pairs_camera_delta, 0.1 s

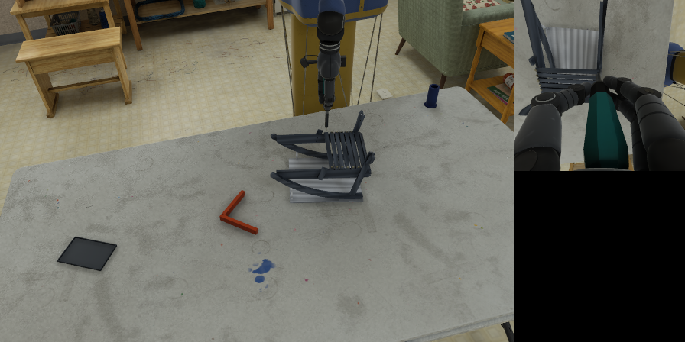R 223 -223 1407, 7 73 68, 3 -68 73, 17, tips 0 -23 176, 15 16 177, -15 19 177. Base. Camera 1038, -7 -75 -66

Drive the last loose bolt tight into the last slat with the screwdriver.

position x=-1 y=+4 z=+4 grip=-15 thumb thumb_x=+0 thumb_y=+21 thumb_z=-9 index index_x=+0 index_y=-16 index_z=-7 middle middle_x=+0 middle_y=-17 middle_z=-7 | base forward=+0 left=+0 turn_left=+0.0
